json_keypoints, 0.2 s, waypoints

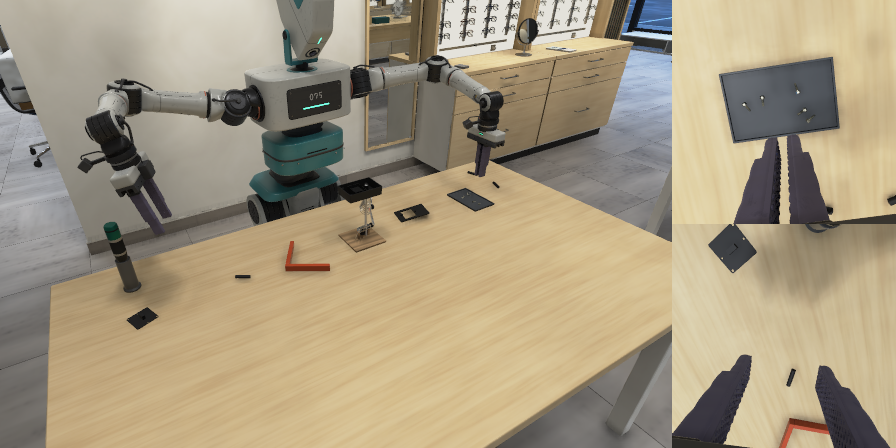R 321 -574 233, 8 22 -97, -87 49 4, 63. L 441 504 106, 0 1 -100, -100 7 0, 8. Base. Camera 1342 -708 784, -71 46 -53, 56 83 -3
{"right": {"points": [311.7, -600.2, 349.7, 357.4, -593.8, 231.5, 285.2, -553.6, 234.7]}, "left": {"points": [440.4, 503.1, 226.3, 426.7, 504.9, 106.3, 454.6, 502.8, 106.3]}, "base": [0.0, 0.0, 0.000]}

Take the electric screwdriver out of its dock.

{"right": {"points": [264.6, -647.4, 358.6, 303.7, -660.9, 238.7, 233.8, -616.7, 239.4]}, "left": {"points": [440.4, 502.9, 225.8, 426.0, 504.8, 105.8, 454.9, 502.6, 105.8]}, "base": [0.1, 0.0, 0.000]}
